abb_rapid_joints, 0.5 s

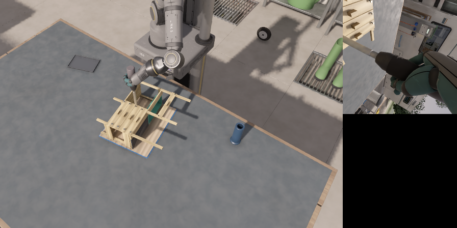R joints -58 20 -16 111 -62 73 53, 427 106 277, -5 -86 -50, 100 -1 -8, 0, tips 15 41 103, 20 46 103, 4 34 102. Torso joints 571. Base. Camera 972 724 1138, -48 -35 -81, -60 80 1
MoveAbsJ [-58.4,20.1,-16.2,111.2,-62.3,72.8,52.6], vmax, fine, tool0;
g_MoveTo 0.0;
Set_thumb [14.7,40.8,102.6];
Set_index [20.1,45.8,102.6];
Set_middle [4.1,33.9,102.1];
Set_torso [571.0];
Set_base [0.0,0.0,0.0];

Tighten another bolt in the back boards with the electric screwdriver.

MoveAbsJ [-58.3,20.9,-16.2,111.4,-62.4,72.1,53.6], vmax, fine, tool0;
g_MoveTo 0.1;
Set_thumb [19.7,56.8,94.6];
Set_index [17.0,33.5,96.8];
Set_middle [4.0,33.4,102.4];
Set_base [0.1,0.2,0.0];
